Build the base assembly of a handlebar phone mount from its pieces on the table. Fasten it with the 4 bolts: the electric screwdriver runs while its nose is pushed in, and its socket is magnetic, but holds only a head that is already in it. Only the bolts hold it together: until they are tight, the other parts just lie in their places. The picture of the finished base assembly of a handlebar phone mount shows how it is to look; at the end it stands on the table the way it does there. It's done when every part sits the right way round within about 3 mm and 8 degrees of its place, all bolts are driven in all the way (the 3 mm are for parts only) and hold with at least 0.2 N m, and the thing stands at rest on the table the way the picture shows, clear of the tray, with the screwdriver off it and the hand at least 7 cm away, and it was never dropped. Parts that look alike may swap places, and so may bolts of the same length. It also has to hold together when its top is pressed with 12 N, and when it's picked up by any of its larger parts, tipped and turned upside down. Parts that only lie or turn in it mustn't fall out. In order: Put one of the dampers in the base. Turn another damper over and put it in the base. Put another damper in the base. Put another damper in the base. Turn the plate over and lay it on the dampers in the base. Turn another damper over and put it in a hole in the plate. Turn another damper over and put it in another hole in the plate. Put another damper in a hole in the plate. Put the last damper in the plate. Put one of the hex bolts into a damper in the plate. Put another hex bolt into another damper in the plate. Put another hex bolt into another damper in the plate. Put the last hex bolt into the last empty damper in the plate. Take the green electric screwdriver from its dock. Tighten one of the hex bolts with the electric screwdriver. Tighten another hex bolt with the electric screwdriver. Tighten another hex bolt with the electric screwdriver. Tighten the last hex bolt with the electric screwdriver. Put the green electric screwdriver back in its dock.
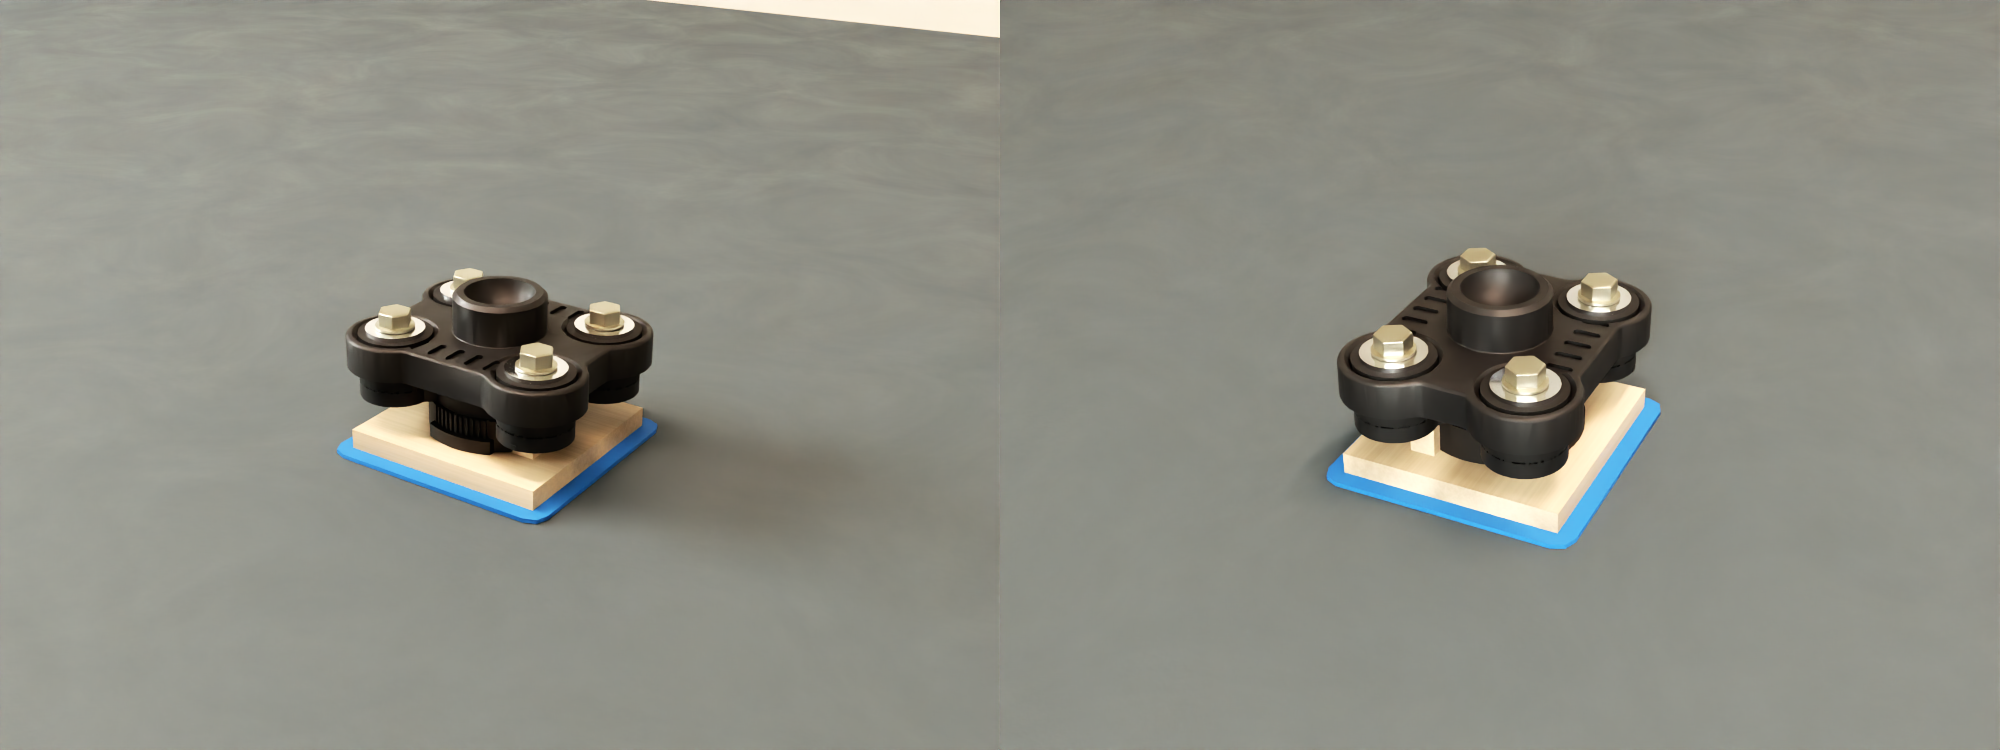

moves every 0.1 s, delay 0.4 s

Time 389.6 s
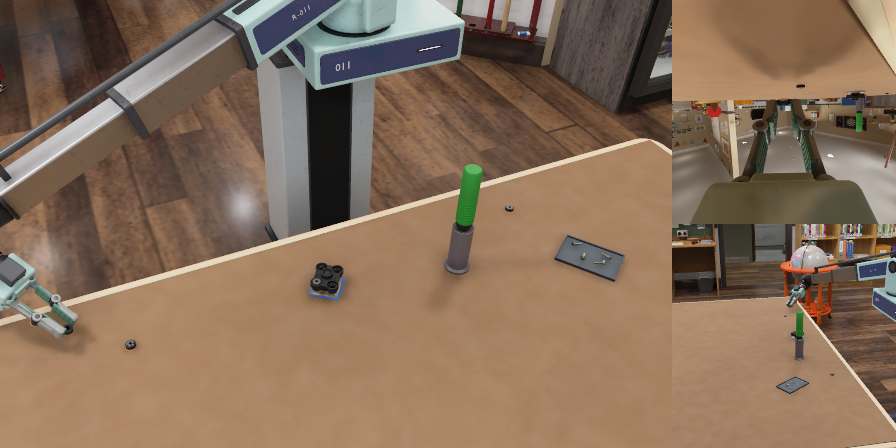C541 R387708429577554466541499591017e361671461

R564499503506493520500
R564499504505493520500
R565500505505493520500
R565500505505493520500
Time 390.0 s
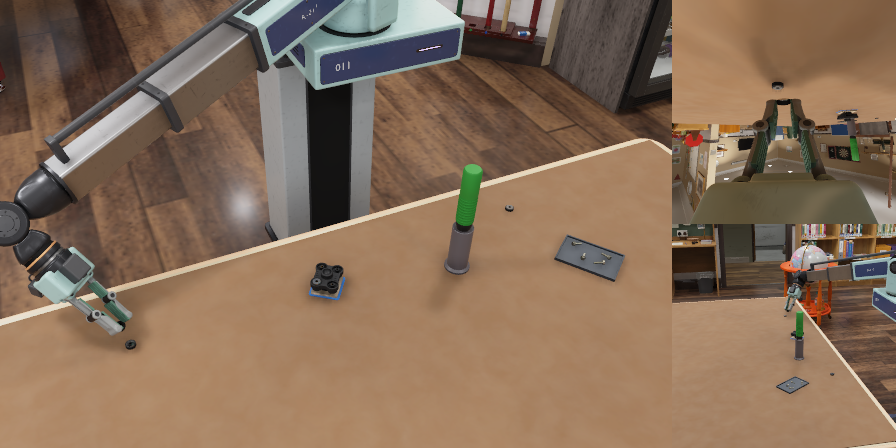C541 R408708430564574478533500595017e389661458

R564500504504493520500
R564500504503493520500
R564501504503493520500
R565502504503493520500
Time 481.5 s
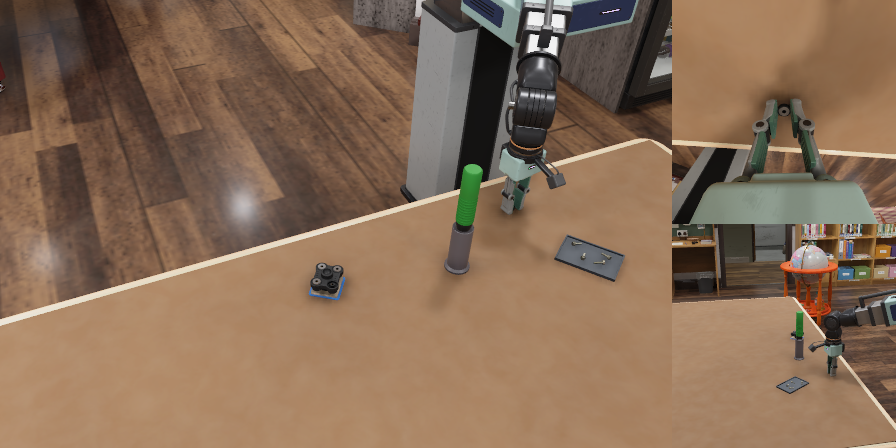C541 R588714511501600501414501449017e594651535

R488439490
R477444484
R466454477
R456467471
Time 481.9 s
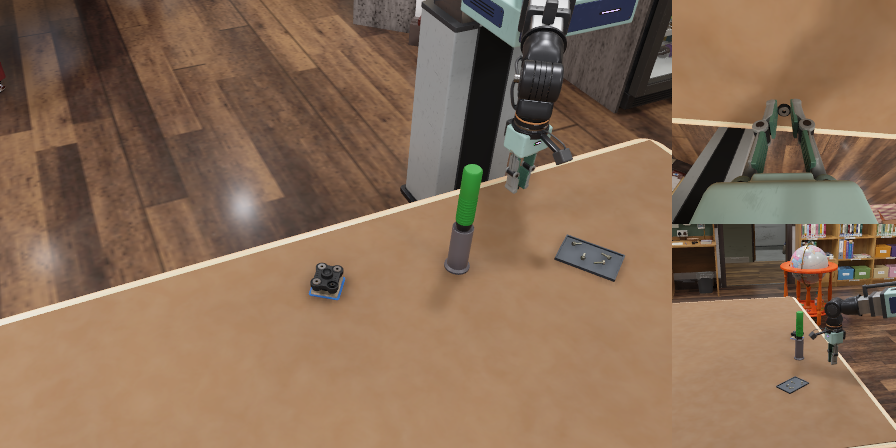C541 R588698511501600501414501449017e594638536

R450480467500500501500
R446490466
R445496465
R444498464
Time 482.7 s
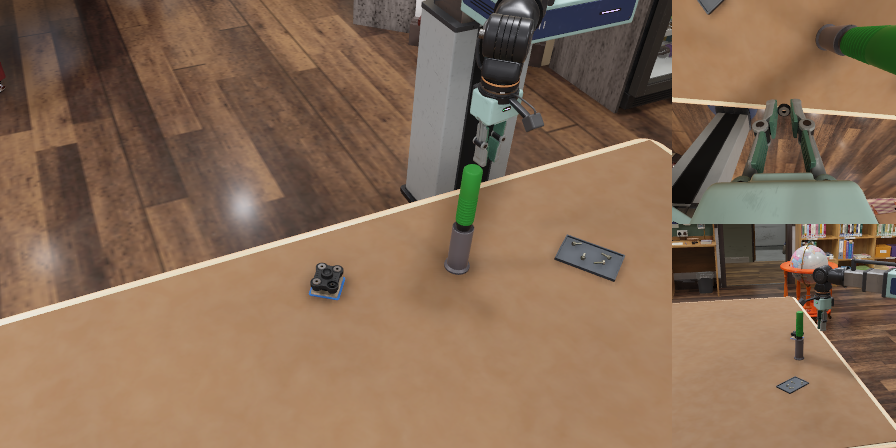C541 R563673494501600501414501449017e573618519

R447500464
R446501464
R446501463
R445502463
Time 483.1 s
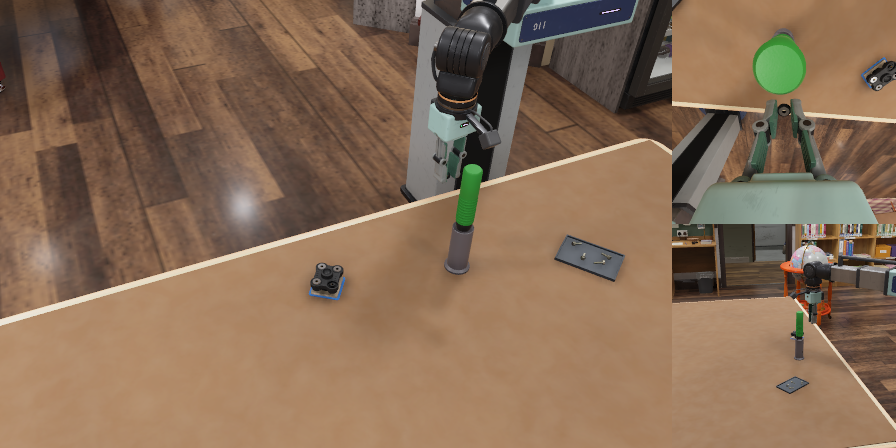C541 R543673482501600501414501449017e555618505

R444502464
R446507466
R450513469
R459519475
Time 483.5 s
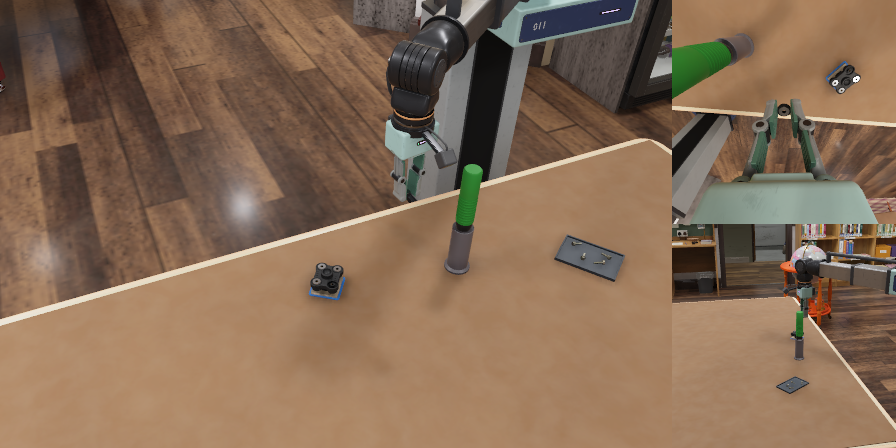C541 R524673469501600501414501449017e537618492

R470523481
R480526487
R486529492
R491531495
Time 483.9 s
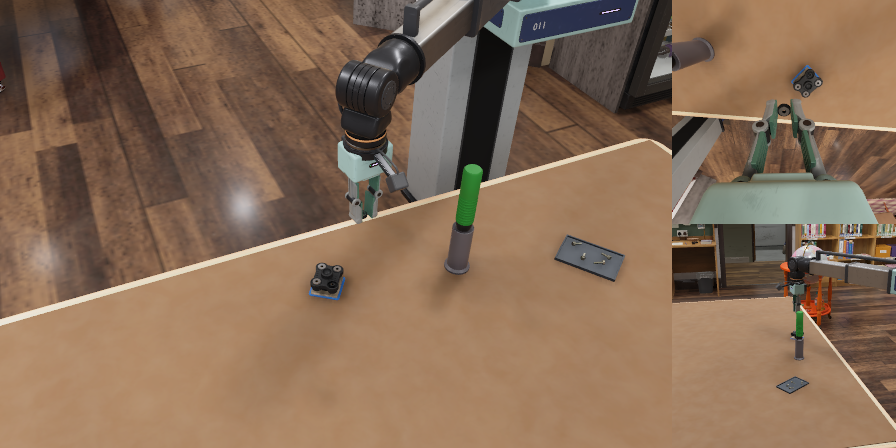C541 R505676457501600501414501449017e519620479

R494532497
R497534498
R499535498
R500532499
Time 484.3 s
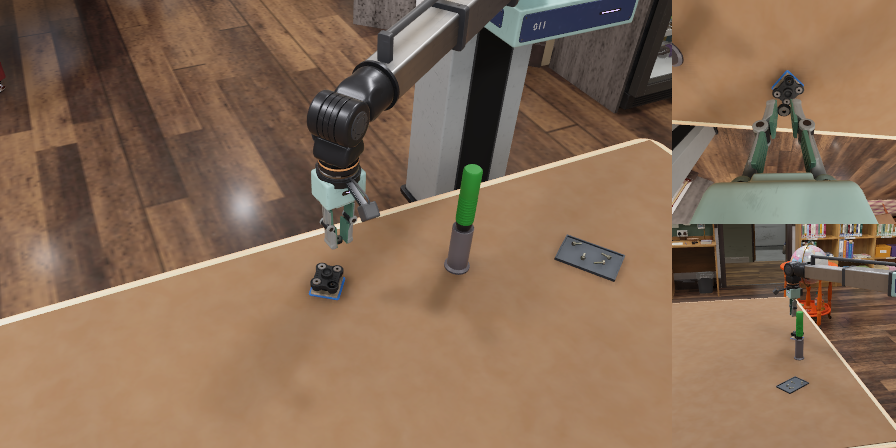C541 R496685451501600501414501449017e511628473

R501527500
R500519500
hold
R500504500
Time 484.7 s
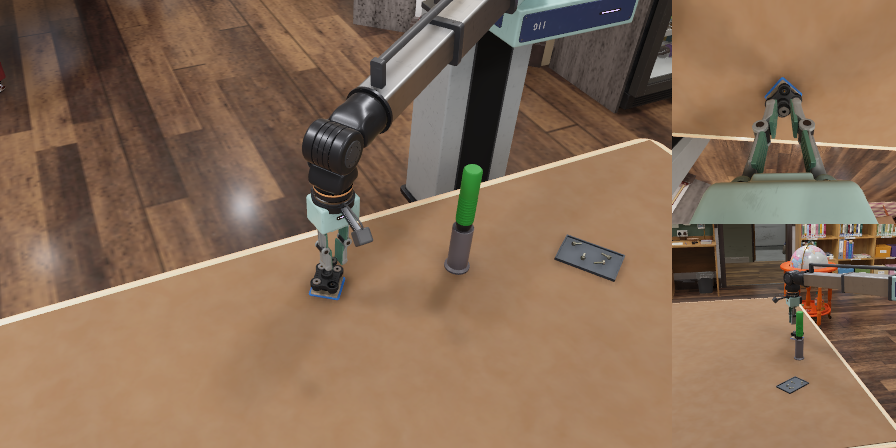C541 R495695450500600501414501449017e510638472

hold
R500500500
hold
hold
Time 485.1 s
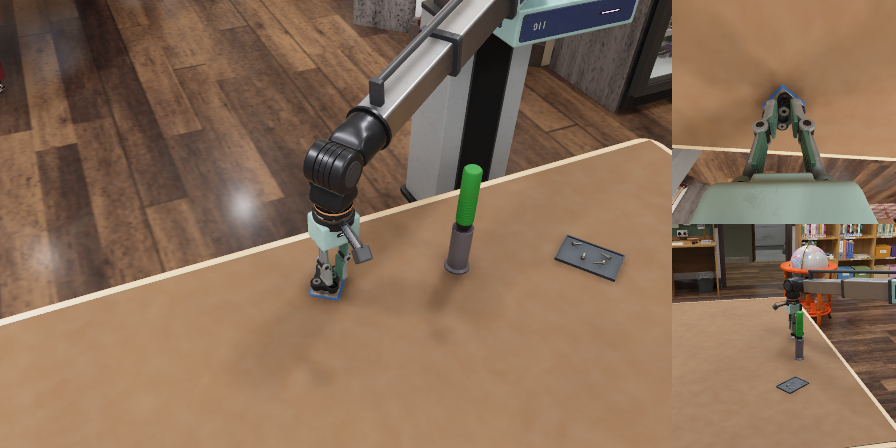C541 R495704450500600501414501449017e510645472

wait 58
R500501500
R501504500
R501507500
R501509500499500499500
R500510500
R499508500
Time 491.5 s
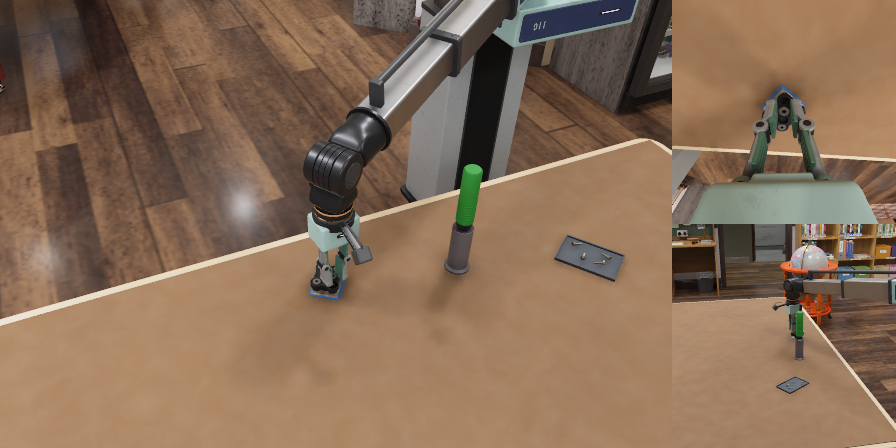C541 R495704450500600501414501449017e510645472

R500506500
hold
hold
hold
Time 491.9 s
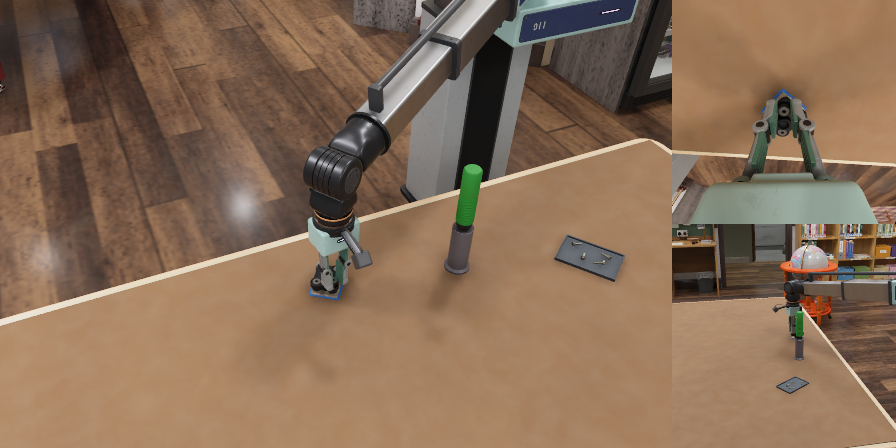C541 R495708450501600500414501449017e510648473

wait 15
R500502500500500500500
R501500500499500501500
R501499500498500501500
hold
hold
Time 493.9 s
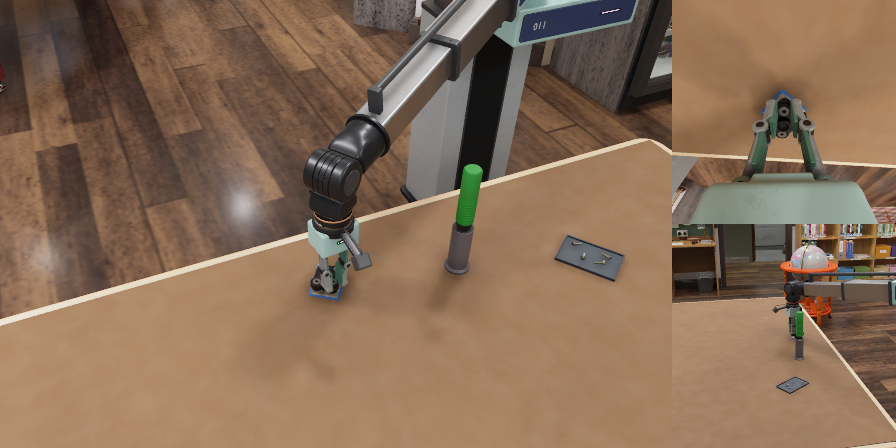C541 R495708450501600500414501449017e509649473

hold
hold
hold
hold
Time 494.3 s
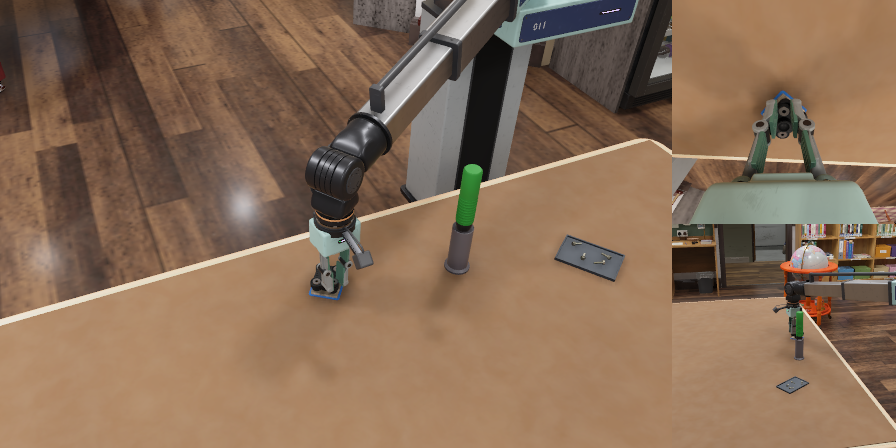C541 R495708450500600498414499449017e510649474

hold
hold
hold
hold
R499500500502500500500
R499500499502500499500
R499500499
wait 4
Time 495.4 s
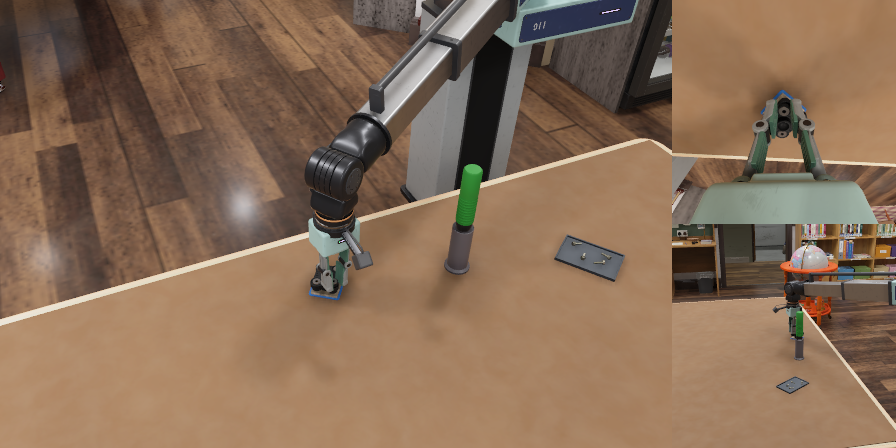C541 R495708450500600500414500449017e510649473

hold
hold
hold
hold
R500500500500500500514
R500500500500500500507
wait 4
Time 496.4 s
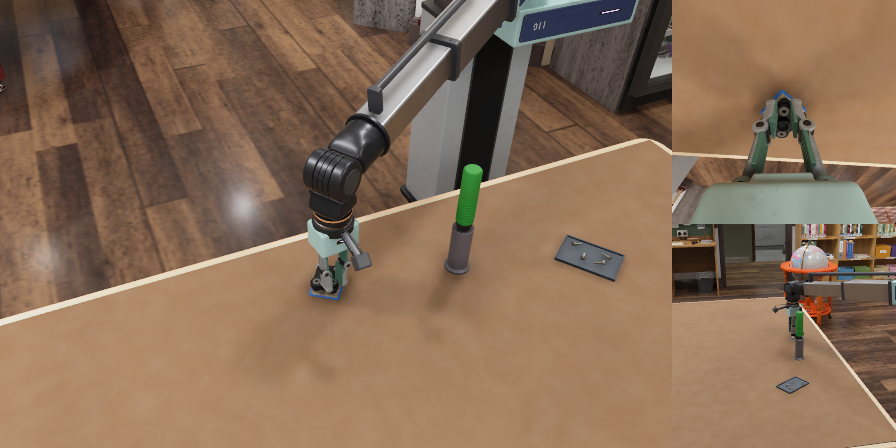C541 R495708450501600500414501449017e509649473

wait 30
R500500500501500500500
R501500500
hold
R501500500500500501500
hold
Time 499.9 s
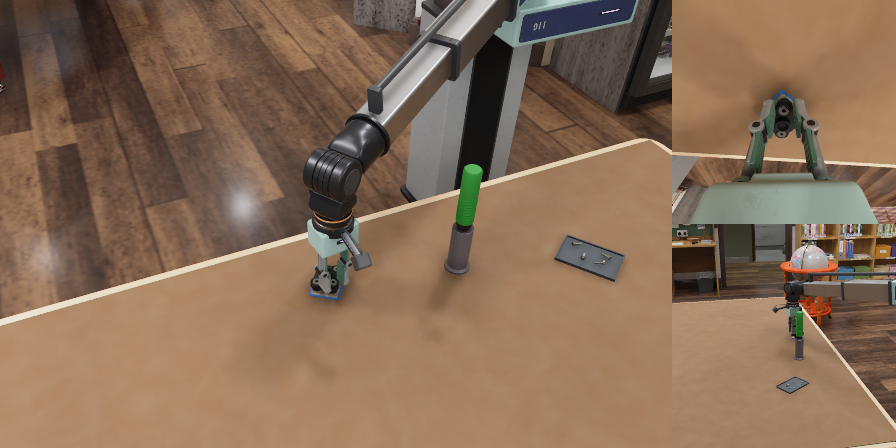C541 R495708450501600500414501449024e509649473

hold
hold
R500500500500500500487
hold
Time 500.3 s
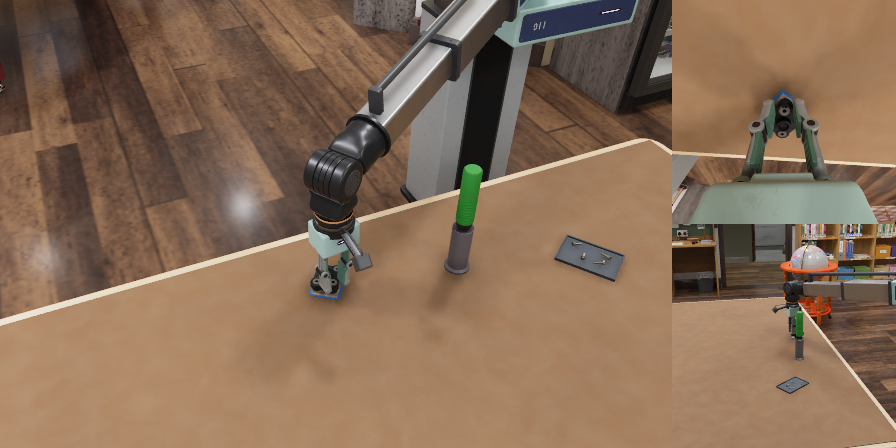C541 R495708450501600501414501449024e510648472

hold
hold
hold
hold
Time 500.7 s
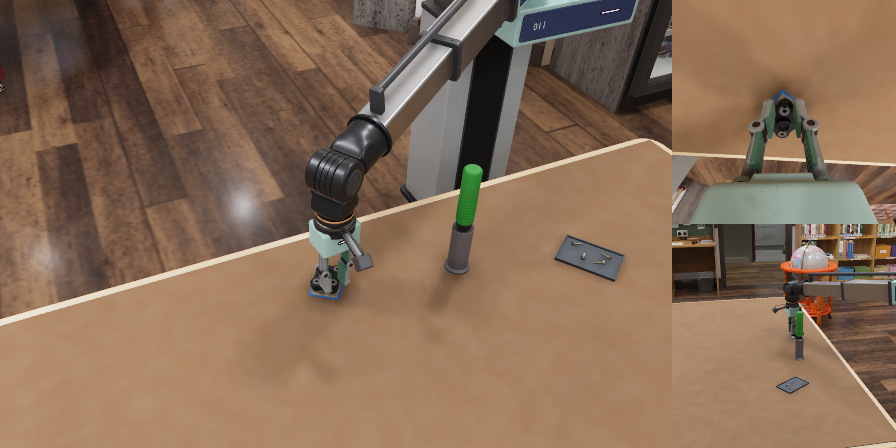C541 R495708450500600501414500449021e510649472

hold
hold
hold
hold
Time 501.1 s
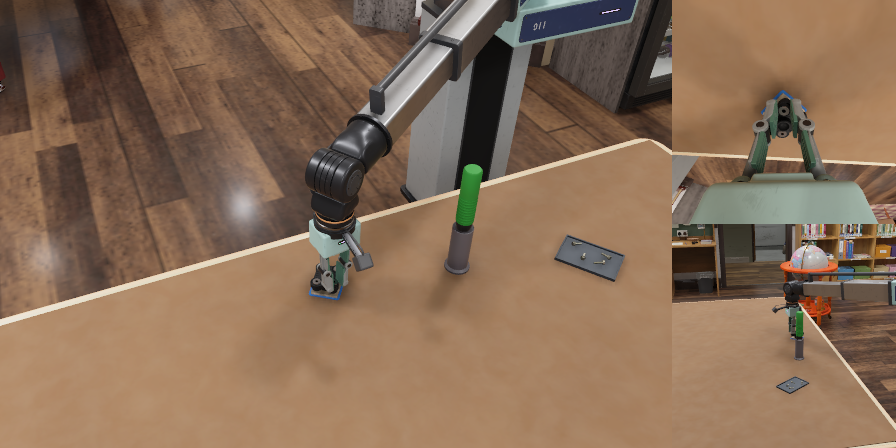C541 R495708450500600501414500449016e510648472

hold
hold
hold
hold
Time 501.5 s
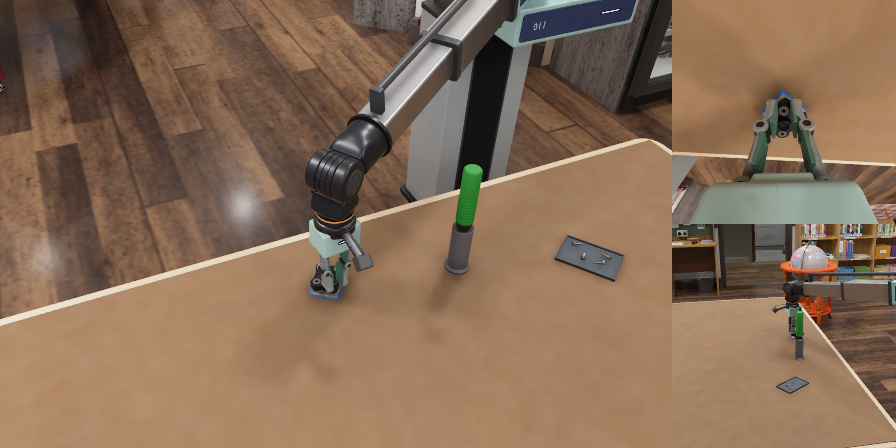C541 R495708450500600501414500449016e510648472

hold
hold
hold
hold
hold
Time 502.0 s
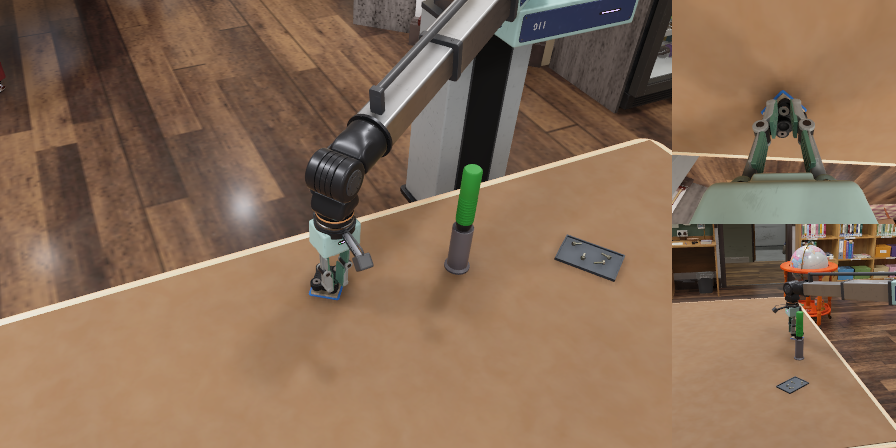C541 R495708450500600501414500449016e510648472

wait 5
R500500500500500498500
R500499500499500495500
R499499500498500492500
R499499500497500491500
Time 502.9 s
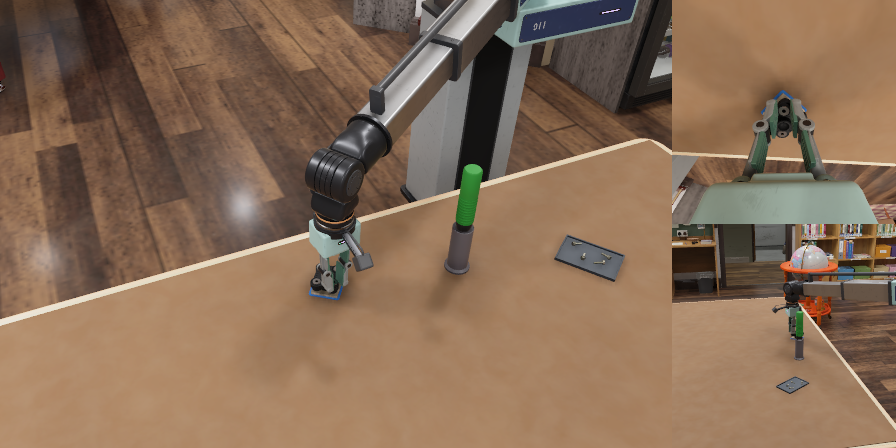C541 R495708450500600501414500449016e510648472

R499500500497500492500
R499501500
R499502500
R500502500
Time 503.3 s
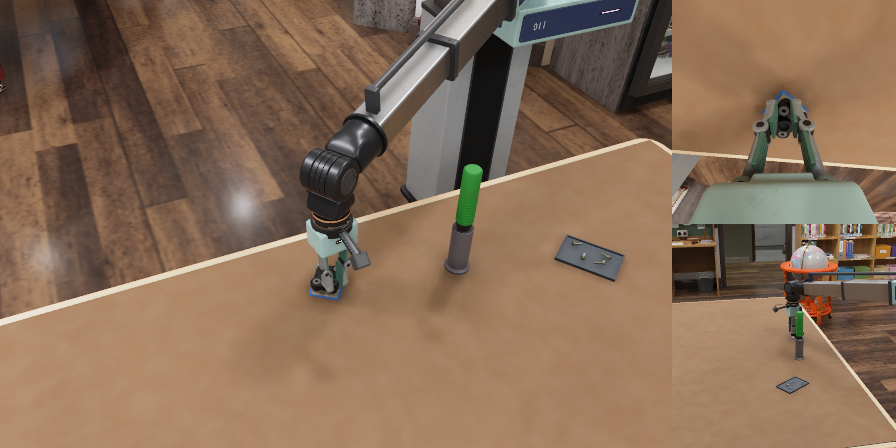C541 R495708450505600500414504449016e508648473

hold
hold
hold
hold
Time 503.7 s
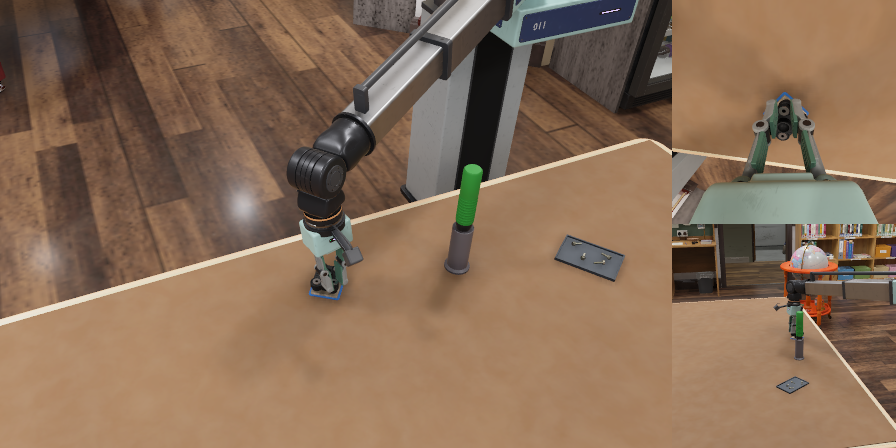C541 R495708450512599497414509449016e504649474

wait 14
R499500500500500501500
R499499500500500502500
hold
hold
hold
hold
hold
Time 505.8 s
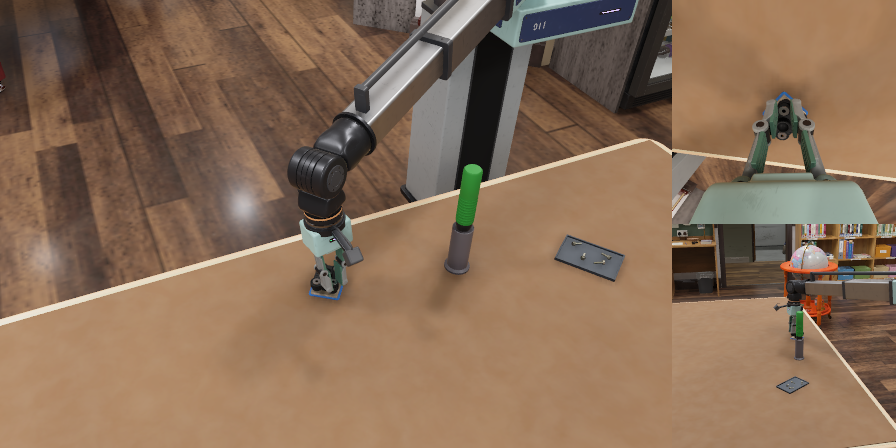C541 R494708450511599497414508449016e504649474

hold
hold
hold
hold
hold
R500500500500500501500
R500500500500500502500
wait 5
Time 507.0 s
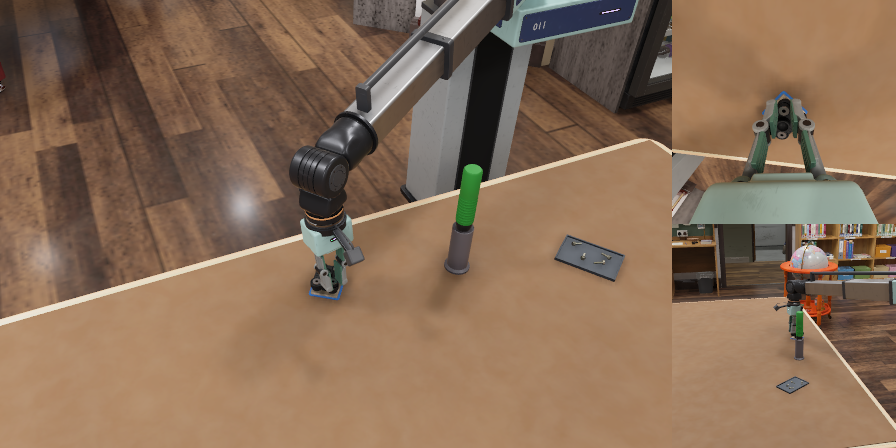C541 R494707450509600497414506449016e505648474

hold
hold
hold
hold
R500500500500500500515
R500500500500500500508
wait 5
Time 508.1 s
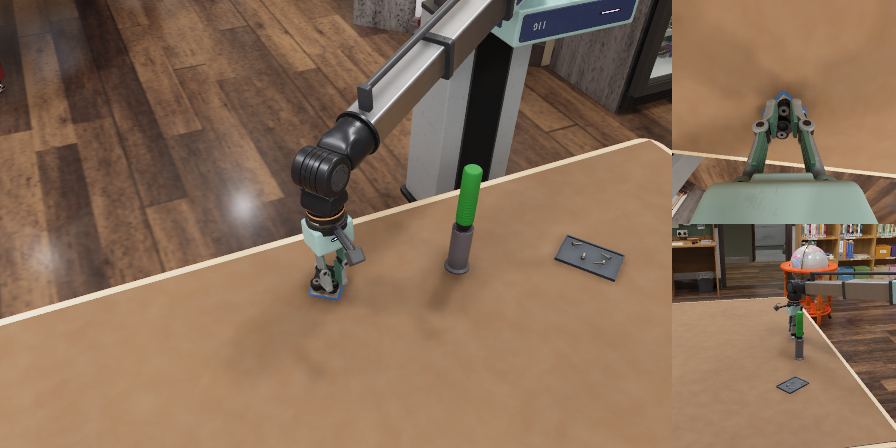C541 R495707450508600497414506449018e505648474

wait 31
R501500500501500502500
R501501500502500504500
R502501500502500506500
R501502500503500506500
R501501500502500505500
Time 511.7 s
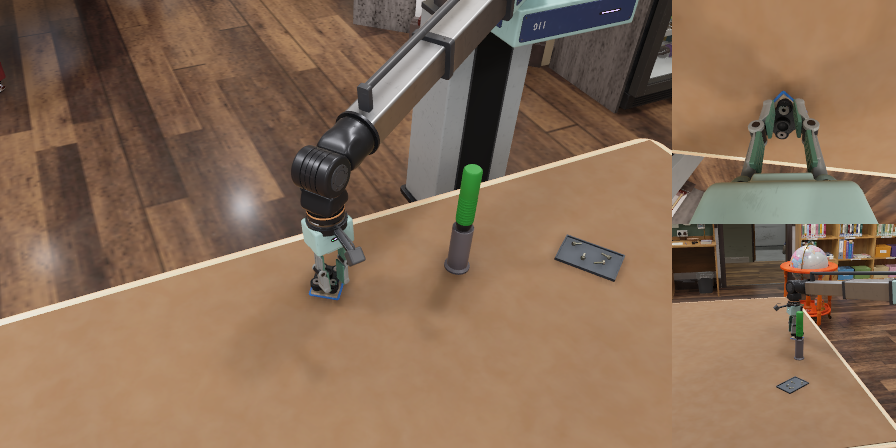C541 R494707450508600497414506449025e505648474

hold
R500501500
hold
R500501499500500500487
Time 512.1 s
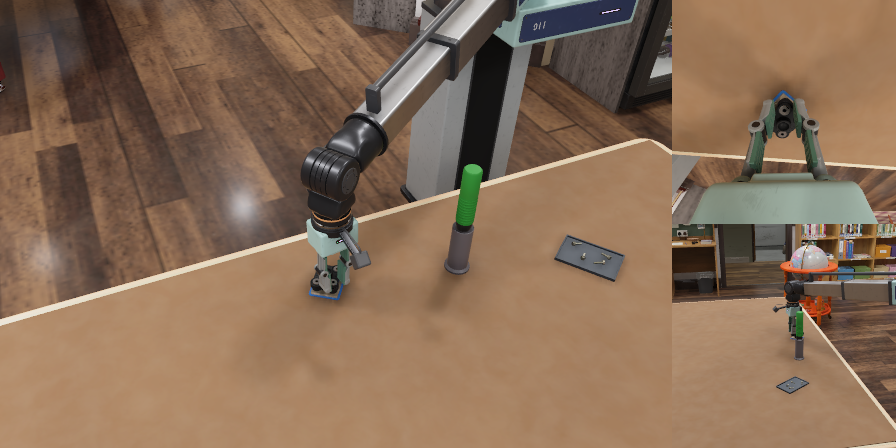C541 R495708450502600500414502449025e509648473

hold
hold
hold
hold
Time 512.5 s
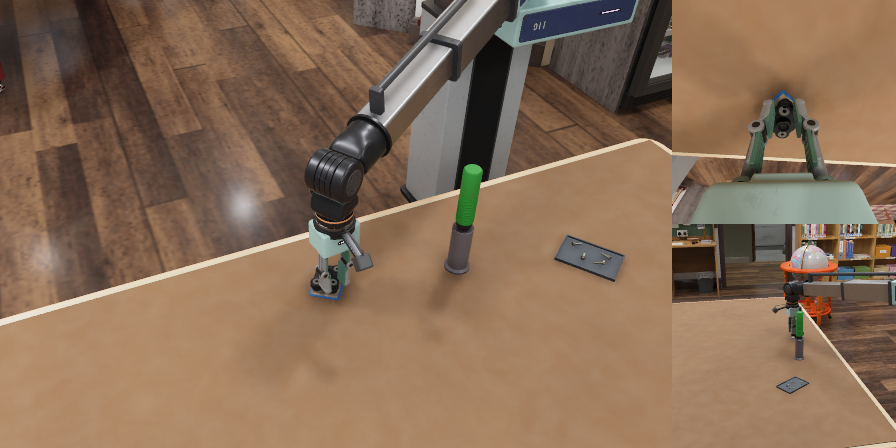C541 R495708450500600500414500449025e510649472

hold
hold
hold
hold
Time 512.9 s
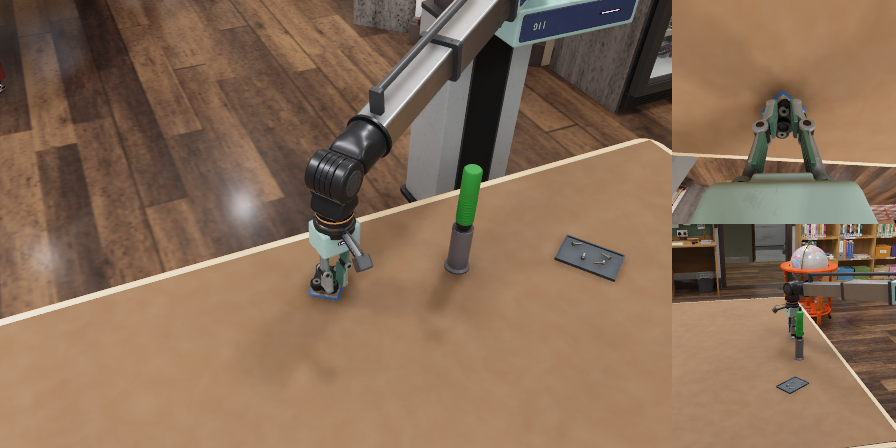C541 R495708450500600500414500449017e510649472

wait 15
R500499500499500498500
R499499501497500494500
R499499501496500491500
R499499501495500490500
R499501500496500492500
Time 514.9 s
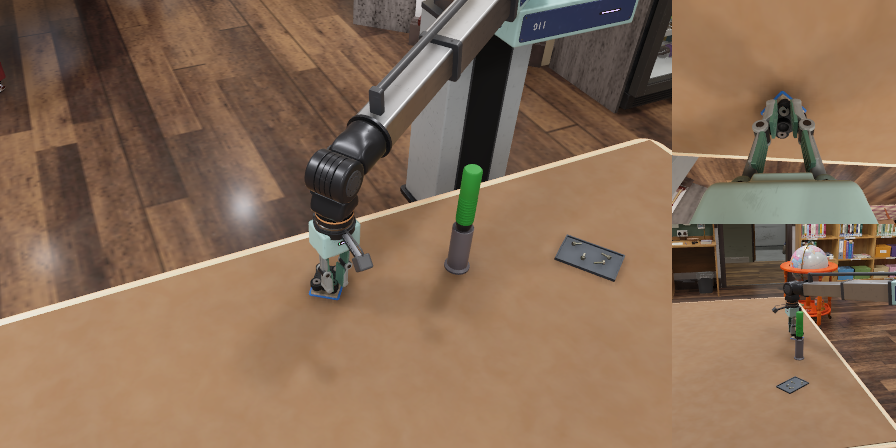C541 R495708450500600500414500449017e510649472

R499502500
hold
R500502500
hold
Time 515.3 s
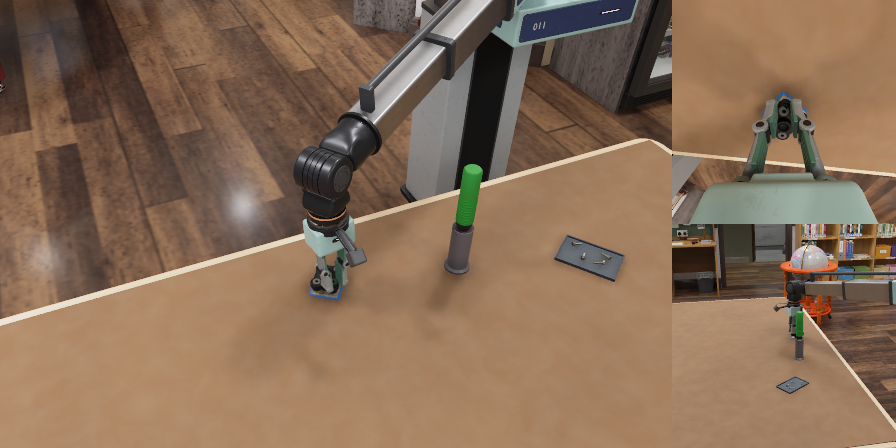C541 R495708450509600496414506449017e505649474

hold
hold
hold
hold
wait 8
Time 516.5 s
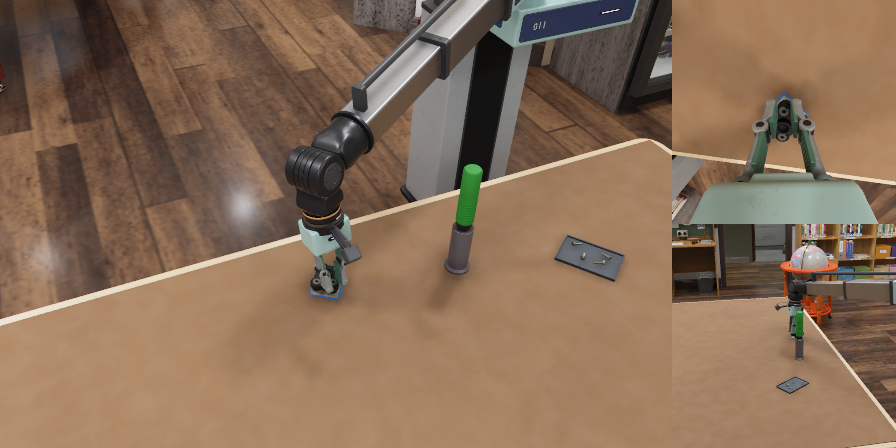C541 R495708450513599494414508449017e503649475

hold
hold
hold
hold
hold
R500500500500500502500
R500499500500500503500
R500498500500500503500
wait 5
